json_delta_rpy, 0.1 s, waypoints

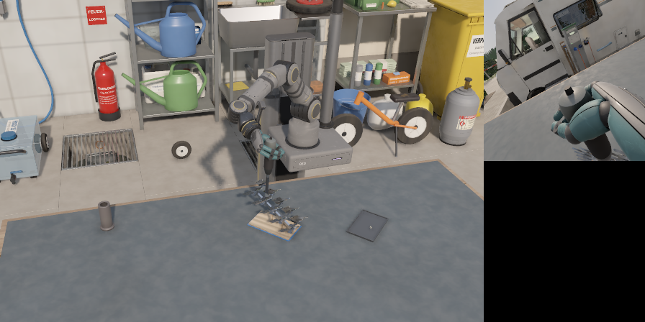R 540 -288 1044, 50 78 -37, 81 -57 -11, 0, tips 13 32 103, 18 45 104, 3 41 104. Base. Camera 1820 -800 1843, -82 25 -52, 28 96 1

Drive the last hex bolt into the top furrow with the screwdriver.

{"arm": {"position": {"x": 3.0, "y": 2.6, "z": 18.6}, "rotation": {"roll": -0.2, "pitch": 0.1, "yaw": 0.0}, "thumb": {"thumb_x": 0.9, "thumb_y": 3.3, "thumb_z": -0.7}, "index": {"index_x": -0.7, "index_y": -3.6, "index_z": -1.1}, "middle": {"middle_x": 0.0, "middle_y": 0.1, "middle_z": 0.1}}}
